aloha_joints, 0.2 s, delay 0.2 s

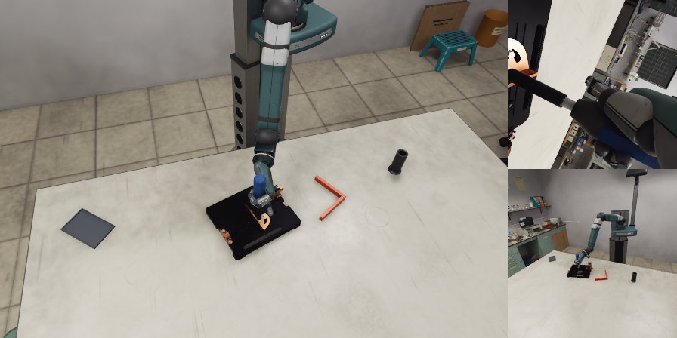R joints 45 68 89 -48 -76, 550 -528 147, 10 -92 -39, 99 11 -1, 0, tips 65 96 79, 21 34 82, 6 29 68. Torso joints 736. Base. Camera 1060 -861 1047, -53 37 -76, 57 82 0
[0.781, 1.183, 1.545, -0.837, -1.328, 0.00, 0.065, 0.096, 0.079, 0.021, 0.034, 0.082, 0.006, 0.029, 0.068, 0.736, 0.000, 0.000, 0.000]

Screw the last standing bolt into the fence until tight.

[0.782, 1.175, 1.555, -0.838, -1.327, 0.00, 0.064, 0.096, 0.080, 0.022, 0.034, 0.071, 0.006, 0.033, 0.058, 0.736, 0.000, 0.000, 0.000]
